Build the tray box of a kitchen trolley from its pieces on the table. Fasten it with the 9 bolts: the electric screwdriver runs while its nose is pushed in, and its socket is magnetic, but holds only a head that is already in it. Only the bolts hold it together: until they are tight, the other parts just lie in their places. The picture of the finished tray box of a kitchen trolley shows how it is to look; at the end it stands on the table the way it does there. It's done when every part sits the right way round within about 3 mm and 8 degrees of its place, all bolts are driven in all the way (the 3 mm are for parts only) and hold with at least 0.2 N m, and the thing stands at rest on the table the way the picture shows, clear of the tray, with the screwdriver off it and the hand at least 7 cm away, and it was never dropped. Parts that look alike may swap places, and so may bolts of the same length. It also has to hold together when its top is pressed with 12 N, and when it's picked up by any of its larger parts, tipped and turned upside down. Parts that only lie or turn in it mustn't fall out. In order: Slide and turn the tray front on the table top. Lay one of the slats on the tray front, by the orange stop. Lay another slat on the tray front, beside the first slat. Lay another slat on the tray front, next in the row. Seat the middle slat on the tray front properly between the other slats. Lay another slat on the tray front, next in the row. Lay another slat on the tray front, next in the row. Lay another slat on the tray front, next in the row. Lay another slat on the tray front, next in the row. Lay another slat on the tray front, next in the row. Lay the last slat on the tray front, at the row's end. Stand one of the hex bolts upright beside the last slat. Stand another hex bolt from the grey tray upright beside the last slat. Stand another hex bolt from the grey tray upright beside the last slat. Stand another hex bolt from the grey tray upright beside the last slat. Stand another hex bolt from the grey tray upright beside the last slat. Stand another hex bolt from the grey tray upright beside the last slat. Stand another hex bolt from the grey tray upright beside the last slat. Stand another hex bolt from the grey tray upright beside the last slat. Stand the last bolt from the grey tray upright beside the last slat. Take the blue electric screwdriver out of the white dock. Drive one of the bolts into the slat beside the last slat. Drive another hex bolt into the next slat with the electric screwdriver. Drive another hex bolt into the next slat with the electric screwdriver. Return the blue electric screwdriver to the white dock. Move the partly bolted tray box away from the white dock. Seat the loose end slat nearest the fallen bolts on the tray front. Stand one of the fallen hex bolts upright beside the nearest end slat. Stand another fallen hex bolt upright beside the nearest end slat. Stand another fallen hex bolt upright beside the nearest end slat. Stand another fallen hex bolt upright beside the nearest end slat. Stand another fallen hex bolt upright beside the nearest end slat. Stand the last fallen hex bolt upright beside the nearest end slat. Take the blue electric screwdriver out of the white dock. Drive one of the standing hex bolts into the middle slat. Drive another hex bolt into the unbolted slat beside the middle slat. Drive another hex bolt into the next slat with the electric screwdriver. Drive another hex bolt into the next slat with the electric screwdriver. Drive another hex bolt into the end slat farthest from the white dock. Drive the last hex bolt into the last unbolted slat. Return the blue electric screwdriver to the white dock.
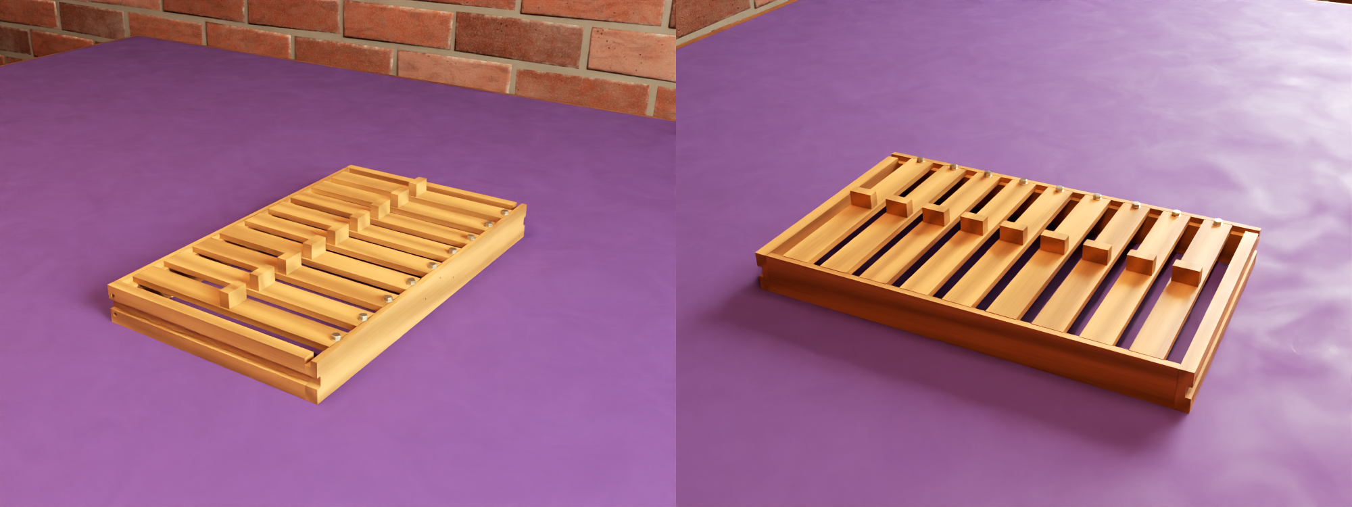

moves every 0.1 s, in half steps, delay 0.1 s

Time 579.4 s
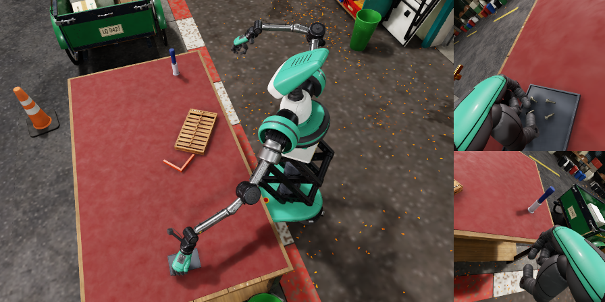C555 R516830659500600500402500521002t518534606i518559608m506543574r490540566l479539559e623783643 L440895350498600498545503589002t518466606i518441608m507457574r490460566l479461559e522841423

hold
L500502500
L500504500
L500500500
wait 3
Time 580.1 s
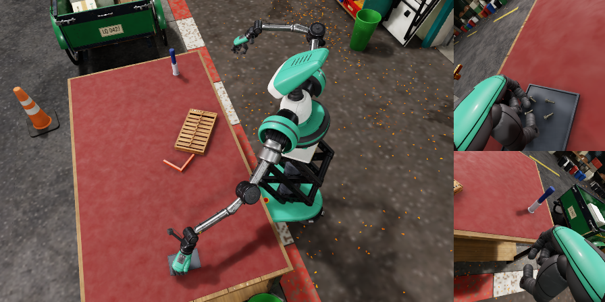C555 R516830659500600500402500521002t518534606i518559608m506543574r490540566l479539559e623783643 L440896350498600498545503589002t518466606i518441608m507457574r490460566l479461559e522841423

hold
Li499499499
hold
Lt500496500i500504500
Lt500495500
Li501504500
Li501505500
Lt500499500i501505500
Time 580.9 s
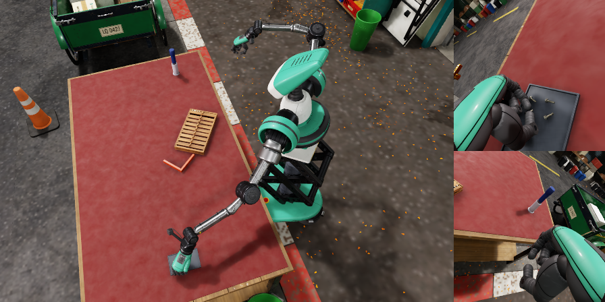C555 R516830659500600500402500521002t518534606i518559608m506543574r490540566l479539559e623783643 L440896350499600498545503589000t518462606i519444608m507457574r490460566l479461559e522841423

Lt500498500
L502500499t500499500i499500500
L502502499t500500499i500501499m500500499r500500499l500500499
L500504500m500500498
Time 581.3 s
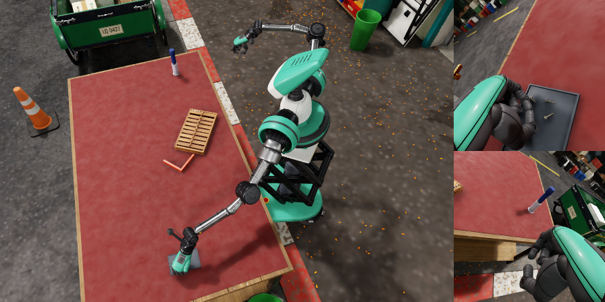C555 R516830659500600500402500521002t518534606i518559608m506543574r490540566l479539559e623783643 L440896350498600498545503589000t518461607i519448608m507457574r490460566l479461559e522841423

Lr500499498l500499498
Lm500500498
hold
Lr500500499
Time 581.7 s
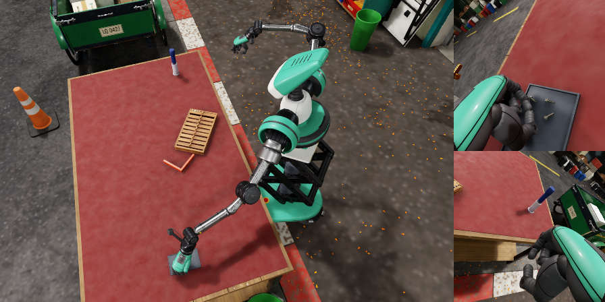C555 R516830659500600500402500521002t518534606i518559608m506543574r490540566l479539559e623783643 L440896350498600498545503589000t518461606i519448607m507457571r490459564l479460557e522841423

hold
hold
hold
L500504500
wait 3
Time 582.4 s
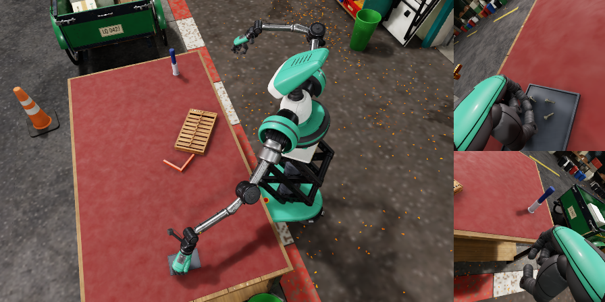C555 R516830659500600500402500521002t518534606i518559608m506543574r490540566l479539559e623783643 L440896350498600498545503589000t518461606i519448607m507457571r490459563l479460557e522841423

hold
Le495508507
L500502500
L501500502
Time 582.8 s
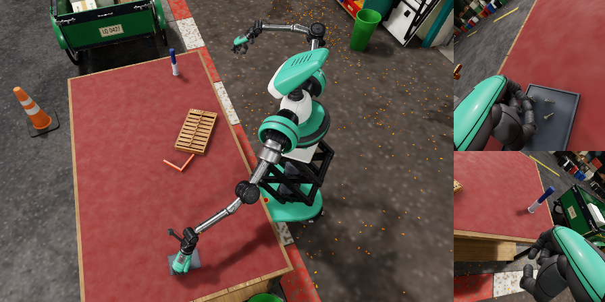C555 R516830659500600500402500521002t518534606i518559608m506543574r490540566l479539559e623783643 L440896350498600498545503589000t518461606i519448607m507457571r490459563l479460557e521841423

L500498500499500498500
L502494499
L500490500
L500488500
